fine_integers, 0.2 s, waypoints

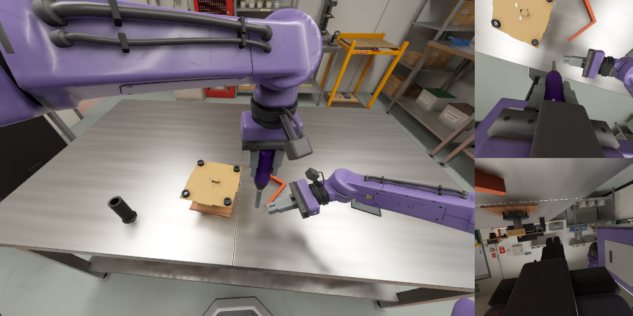R 382 -116 115, -9 93 -36, -99 -12 -5, 3. L 371 -70 309, 0 0 -100, -1 -100 0, 34. Base. Head -3 45. Camera 132 -4 581, 71 -3 -71, -5 -100 0
38155,-11620,11496,-15902,13617,10415,259,37095,-6950,30896,31408,-88,10,3361,0,0,0,-462,7865

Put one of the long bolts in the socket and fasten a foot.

37381,-8371,11679,-15021,13584,11134,20,37094,-6943,31002,31402,-104,10,2361,1,4,4,-488,7865
